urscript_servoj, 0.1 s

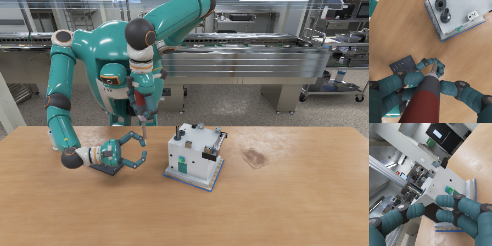R joints 69 8 -40 42 -46 66 -139, 507 190 152, -22 98 -1, 63 13 -76, 14, tips 0 -16 130, 12 15 131, -12 15 131. L joints 134 60 -118 84 -46 77 73, 510 194 292, -11 -10 -99, 78 60 -15, 21, tips 0 19 129, 12 -17 130, -12 -20 130. Torso joints 458. Base. Camera 1057 323 607, -84 0 -54, 0 100 0
servoj([1.2036, 0.1359, -0.7034, 0.7284, -0.8042, 1.1525, -2.4254]) # right
rq_move(227) # right
set_thumb([0.000, -0.016, 0.130]) # right
set_index([0.012, 0.015, 0.131]) # right
set_middle([-0.012, 0.015, 0.131]) # right
servoj([2.3341, 1.0473, -2.0615, 1.4746, -0.8071, 1.3477, 1.2755]) # left
rq_move(213) # left
set_thumb([0.000, 0.019, 0.129]) # left
set_index([0.012, -0.017, 0.130]) # left
set_middle([-0.012, -0.020, 0.130]) # left
set_torso([0.458])
set_base([0.000, 0.000, 0.0000])

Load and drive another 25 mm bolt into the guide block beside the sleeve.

servoj([1.1903, 0.1617, -0.7070, 0.7527, -0.8097, 1.1575, -2.4219]) # right
rq_move(215) # right
set_thumb([0.000, -0.020, 0.130]) # right
set_index([0.012, 0.020, 0.131]) # right
set_middle([-0.012, 0.020, 0.131]) # right
servoj([2.3415, 1.1075, -2.0661, 1.4832, -0.8230, 1.3812, 1.2271]) # left
rq_move(243) # left
set_thumb([0.000, 0.008, 0.123]) # left
set_index([0.012, -0.005, 0.122]) # left
set_middle([-0.012, -0.011, 0.125]) # left
